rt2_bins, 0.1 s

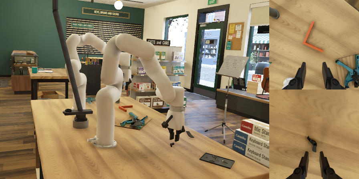R 433 -440 808, 1 -3 -100, -33 94 -3, 28. L 432 330 961, 0 0 -100, 50 -87 0, 41. Camera -349 -1552 1293, 42 89 -17, 91 -41 6

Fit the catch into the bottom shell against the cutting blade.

0 128 128 126 128 128 128 187 128 128 128 128 128 128 139
